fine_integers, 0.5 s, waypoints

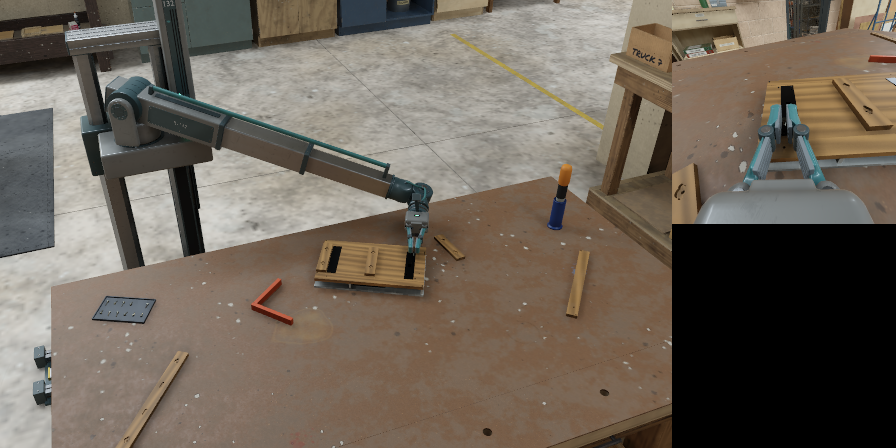R 722 694 59, 86 -49 -16, -50 -87 -3, 6. Base. Camera 2114 -33 1209, -78 27 -56, 34 94 -2
72248,69426,5928,20964,-5862,18006,599,0,0,0

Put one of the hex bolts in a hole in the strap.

72155,69372,5385,20963,-5861,18018,0,0,27,0
